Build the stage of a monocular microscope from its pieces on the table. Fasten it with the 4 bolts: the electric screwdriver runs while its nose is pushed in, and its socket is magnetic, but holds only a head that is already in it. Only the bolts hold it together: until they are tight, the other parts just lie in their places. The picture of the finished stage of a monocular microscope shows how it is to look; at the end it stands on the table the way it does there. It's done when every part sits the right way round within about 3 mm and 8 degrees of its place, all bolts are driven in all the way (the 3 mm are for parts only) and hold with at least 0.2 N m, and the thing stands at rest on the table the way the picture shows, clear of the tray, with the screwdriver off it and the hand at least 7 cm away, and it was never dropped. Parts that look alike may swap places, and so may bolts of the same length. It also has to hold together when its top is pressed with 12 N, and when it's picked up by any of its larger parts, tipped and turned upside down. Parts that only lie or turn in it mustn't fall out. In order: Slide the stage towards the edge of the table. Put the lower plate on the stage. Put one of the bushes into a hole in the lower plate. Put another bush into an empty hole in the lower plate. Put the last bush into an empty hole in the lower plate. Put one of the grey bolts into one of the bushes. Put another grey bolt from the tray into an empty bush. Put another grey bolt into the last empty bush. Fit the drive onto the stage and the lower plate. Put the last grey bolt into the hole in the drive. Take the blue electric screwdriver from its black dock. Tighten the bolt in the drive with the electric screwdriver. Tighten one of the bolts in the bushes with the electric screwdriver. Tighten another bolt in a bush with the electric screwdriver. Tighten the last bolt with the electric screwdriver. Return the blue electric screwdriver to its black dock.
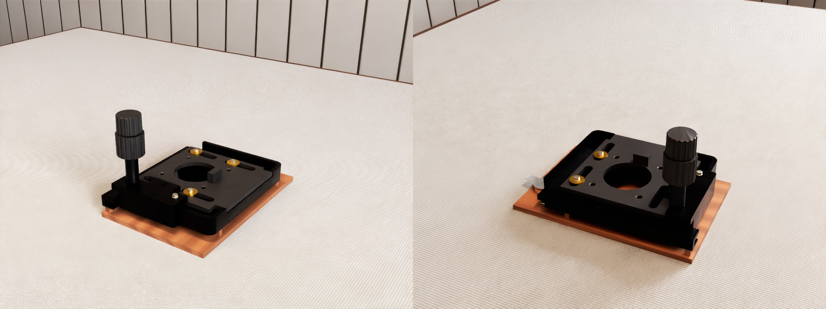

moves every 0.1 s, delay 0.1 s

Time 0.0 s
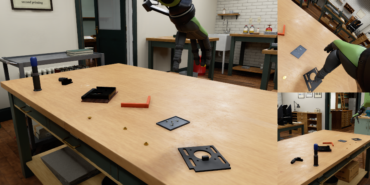C517 R539536417500600501572499569096t515488623i521606624m504606625r487607622e496430363

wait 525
Rt500501500i499498501
Rt501514502i497488503m500488501r500494501
Rt503542492i495467505m500457488r500467498
Rt505552469i497457502m502441464r502438474
Rt505540458i499461498m502456455r502445453
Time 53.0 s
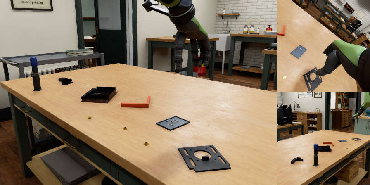C517 R539536417500600501572499569009t519537608i516568629m505553603r487556609e496430363

Ri500477497m502480465r504470450
Ri500490498r501493469
Rt500501494m500498493
Rt500500496i501494498m500500495r500500496
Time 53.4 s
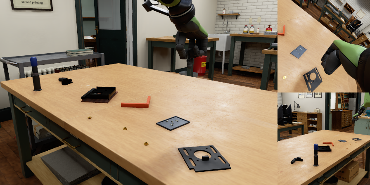C517 R539536417500600501572499569000t521545582i517553626m506544577r490540567e496430363

hold
Rt500499499
Ri500498500
Ri500498500
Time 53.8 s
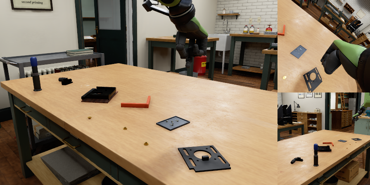C517 R539536417500600501572499569000t521544580i517548624m506544574r490540566e496430363

Ri499500500
Ri500501500
hold
hold
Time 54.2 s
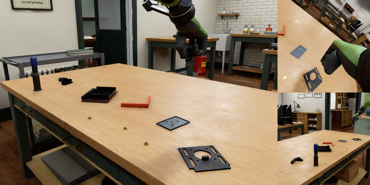C517 R539536417500600501572499569000t521544580i517548624m506544574r490540566e496430363

Ri500499500
Ri500498500
Ri500499500
hold
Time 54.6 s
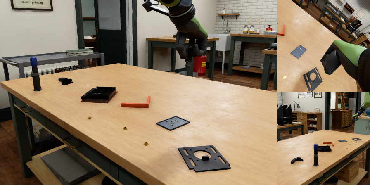C517 R539536417500600501572499569000t521544580i517547624m506544574r490540566e496430363

Ri500501500
hold
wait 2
Ri500502501
hold
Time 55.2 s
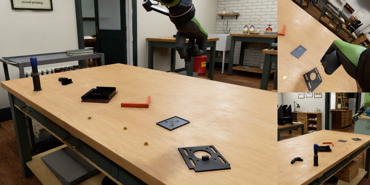C517 R539536417500600501572499569000t521544580i518546624m506544574r490540566e496430363

hold
hold
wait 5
R500499502 B499500505
R499497506500499500500 B498500514
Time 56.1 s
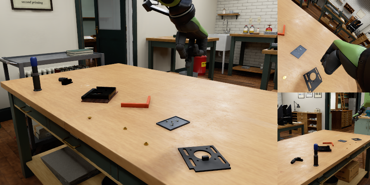C517 R539536417500600501572499569000t521544580i518547624m506544574r490540566e496430364

R498494512499497500500 B497500525
R497492517499496501500 B496500535
R496491520498496501500 B495500544
R495491520498496501500 B494500552
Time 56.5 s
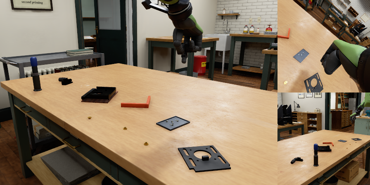C517 R537534434499600500564501577000t521544580i518547624m506544574r490540566e503425380

R495492518498496501500 B493500559
R495493516498497500500 B492499566
R494493514498498500500 B492499572
R494494513498498500500 B491499577
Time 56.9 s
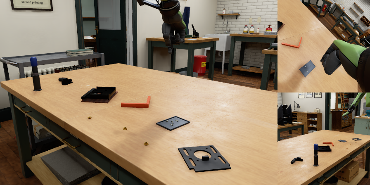C517 R528531466500600496544504590000t521544580i518547624m506544574r490540566e508420411

R494495511498498500500 B491499579
R495496508 B491499581
R496497505499499500500 B491499582
R497498503 B490499582
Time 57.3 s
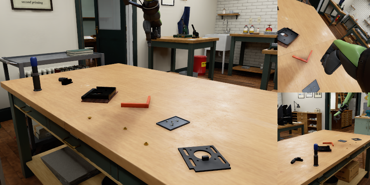C517 R506529504501600494516506599000t521544580i518547624m506544574r490540566e504417444

R499499501 B490499580
R501500498 B491499577
R504501496501501500500 B492499572
R506502494 B492499567
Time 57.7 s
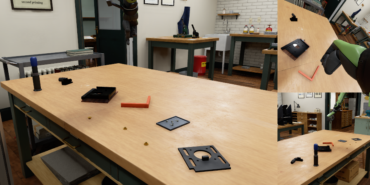C517 R485529525502600494496506600000t521544580i518547624m506544574r490540566e494418468

R508503493502501501500 B493499560
R511504492502502501500 B494499553
R513505492502503501500 B495499544
R514506492502503501500 B496500535
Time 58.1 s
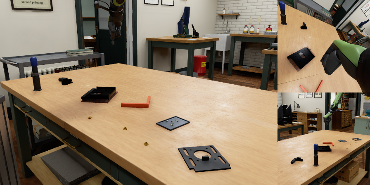C517 R468531537502600497480503598000t521544580i518547624m506544574r490540566e489421477

R516507492502503501500 B497500526
R517508491502504501500 B498500516
R517509491501504501500
R516509492501504501500
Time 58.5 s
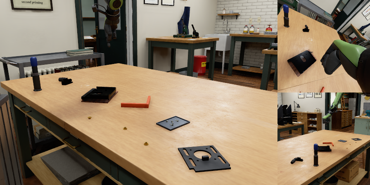C517 R468534538500600500480500598000t521544580i518547624m506544574r490540566e491427474

R513507494501503500500
R508504496501502500500
hold
R500500499
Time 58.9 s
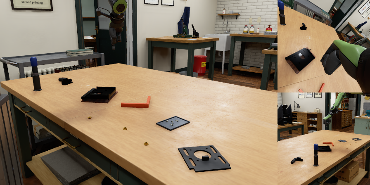C517 R473536536500600501483499599000t521544580i518547624m506544574r490540566e494430470

hold
R500500500
hold
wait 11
R502502497501501500500
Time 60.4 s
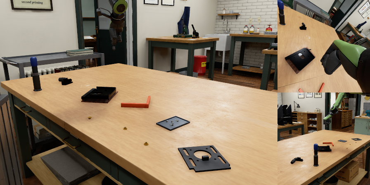C517 R473536536500600501483499599000t521544580i518547624m506544574r490540566e493430470

R505507490502503500500
R509513482504507501500
R512520474507511502500
R511526471508513502500
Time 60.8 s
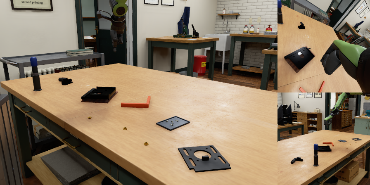C517 R476540531499600505491495599000t521544580i518547624m506544574r490540566e498441457

R507529474507513501500
R503530480506514500500
R499533487505515499500
R495536495504516499500
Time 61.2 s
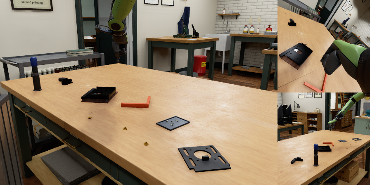C517 R479553521500599515511485598000t521544580i518547624m506544574r490540566e495468432

R491539501502516500500
R487540508499515500500
R482539515497514501500
R479537519495512502500
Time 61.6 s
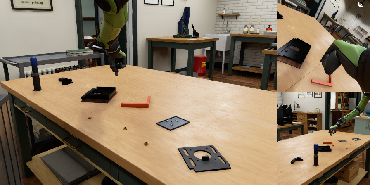C517 R474571523504599515535484592000t521544580i518547624m506544574r490540566e475497426

R477535521493510502500
R479530520492508502500
R482523518493506502500
R487516513495504502500
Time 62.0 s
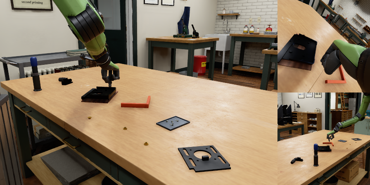C517 R465584530502600505546494589000t521544580i518547624m506544574r490540566e457511437

R492510509496502501500
R496505504
hold
R500500500
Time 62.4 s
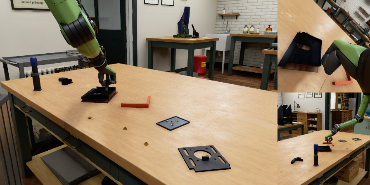C517 R462588533500600500548500588000t521544580i518547624m506544574r490540566e453513442

hold
hold
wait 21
R499502501
R499504501
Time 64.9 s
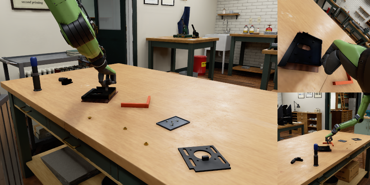C517 R462588533500600501548499588000t521544580i518547624m506544574r490540566e453513442

R498507502500499500500
R498509502500498500500
R498509501500498500500
R498507501
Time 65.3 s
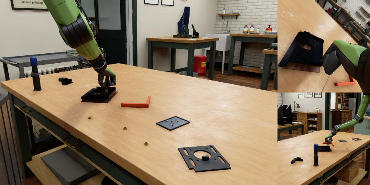C517 R461591534500600500546500589000t521544580i518547624m506544574r490540566e451514443

R499505501500499500500
R499503500
hold
hold
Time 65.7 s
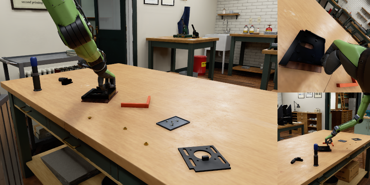C517 R461593534500600500545500589000t521544580i518547624m506544574r490540566e450514444

R500500500
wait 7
R500500500
R500502500
R500504500500499500500
R500505500
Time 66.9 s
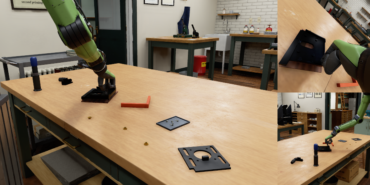C517 R461594534500600500545500589000t521544580i518547624m506544574r490540566e450514445

R501504498501499500500
R502502496
R503501494500500500500
R501500495
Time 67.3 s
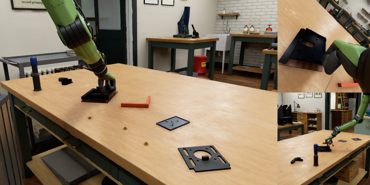C517 R461595533500600501544499590000t521544580i518547624m506544574r490540566e451514443

R498500495500499500500
R497500495i499500500
R496500494500499500500
R496500493500499500500
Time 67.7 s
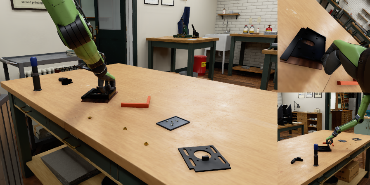C517 R461595531500600501543499590000t521544580i517551626m506544574r490540566e451514441

R496501493499498500500i500496499
R496501493
R495501493500499500500i501494498
R495501493500498500500
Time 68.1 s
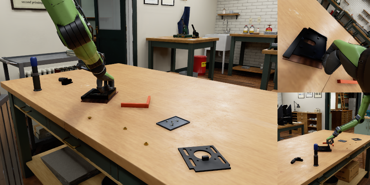C517 R459595530500600501541499591000t521544580i516554626m506544574r490540566e451514439

R496501493i501491497
R496501493499499500500i502489496
R495501493499499500500i502488496
R495500493500498500500i502488496
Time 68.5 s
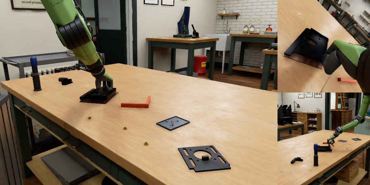C517 R458595527500600501539499592000t521544580i517551625m506544574r490540566e451514437

R495500493i502488496
R495500493500499500500i501492497
R495500493500498500500i501493497
R495500494i501494498
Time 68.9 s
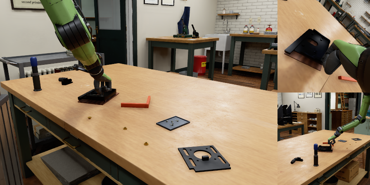C517 R456595525500600501536499593000t521544580i517547624m506544574r490540566e451514435

R495500494500499500500
R495500493499499500500i501493497
R495500493499498500500i501494498
R495500494500498500500
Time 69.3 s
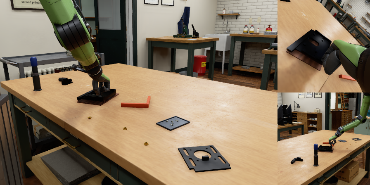C517 R455595523500600501534499594000t521544580i517547624m506544574r490540566e451514433

R494500494500498500500
R494500494
R494501494500498500500
R494501494500498500500
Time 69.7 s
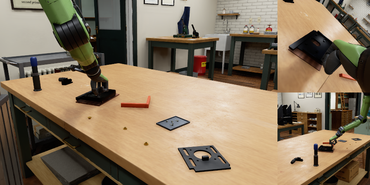C517 R453595522500600501532499595000t521544580i517548625m506544574r490540566e451514431

R494500494
R494500495500499500500
R494501495500498500500
R493501494500498500500
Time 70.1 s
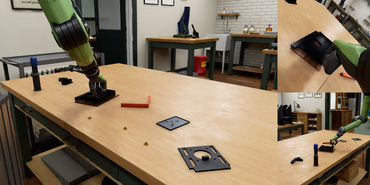C517 R451595520500600501530499595000t521544580i517547624m506544574r490540566e450514430

R493500494
R494500494500498500500
R494501495
R494501495500498500500
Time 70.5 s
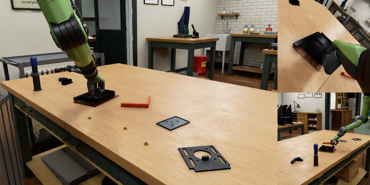C517 R449595519500600501527499596000t521544580i517548624m506544574r490540566e450515428

R494501495i501495498
R494500495499499500500
R494500495499498500500
R494501496500498500500i501494498
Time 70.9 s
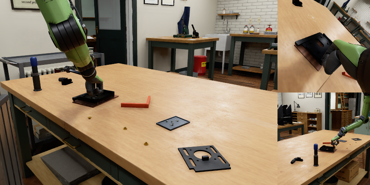C517 R447595517500600501525499597000t521544580i517548625m506544574r490540566e449515427

R494501496500498500500i501493497
R493501495
R493501495500498500500
R493500495i501492497
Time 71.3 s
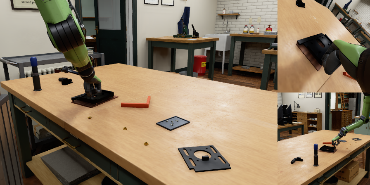C517 R445595516500600501522499597000t521544580i517548624m506544574r490540566e448515425

R493500495500498500500i501493498
R493500495
R493500495500499500500
R493501495500499500500i501494498
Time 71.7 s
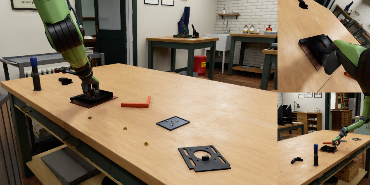C517 R443595515500600501520499598000t521544580i517547624m506544574r490540566e447515424

R493500495500498500500
R493500495
R493500495500498500500
R492500496i501496498
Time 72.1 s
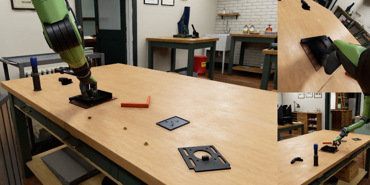C517 R441595513500600501517499598000t521544580i517547624m506544574r490540566e447515422

R492500496500499500500
R493500497500499500500
R493500497500498500500i500497499
R492500497i500497499
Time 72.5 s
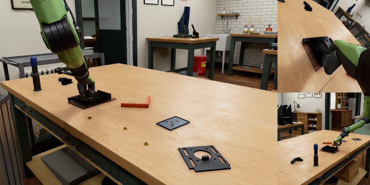C517 R438595513500600501515499599000t521544580i518546624m506544574r490540566e445515421

R492500496500499500500
R492500497500498500500i500497499
R492501497
R493501497500499500500i500497499
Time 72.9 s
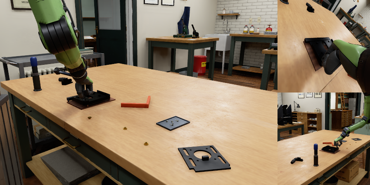C517 R436595512500600501513499599000t521544580i517547624m506544574r490540566e444516420

R493500497500499500500
R492500497500498500500
R492500497
R492500497500499500500
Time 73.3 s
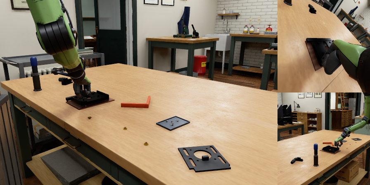C517 R433595511500600501511499599000t521544580i517548625m506544574r490540566e443516420

R492501497500499500500
R492501497500499500500
R492500497500499500500
R492500497500498500500
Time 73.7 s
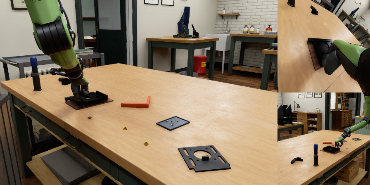C517 R431595510499600501509499600000t521544580i517548625m506544574r490540566e441516419

R492500497
R492500497499499500500
R494500498499499500500
R496500499
